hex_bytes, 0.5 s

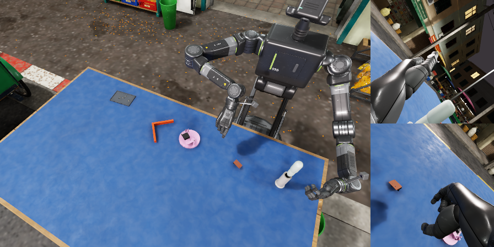R 200 922 617, 0 100 0, -46 0 -89, 32, tips 15 14 124, 15 79 125, 6 43 74, -10 40 66, -21 39 59. L 504 852 337, -85 -26 46, 44 16 89, 0, tips 65 -95 80, 23 -80 105, 5 -84 111, -13 -78 106, -32 -68 91. Base. Camera 1065, -1 81 59, 100 1 0

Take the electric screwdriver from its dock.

800800800800800800AAA8008008008008008008008008008008008008008008007A69909C97E77FD866FFF800800800800800800800800800800800800800800800800800800
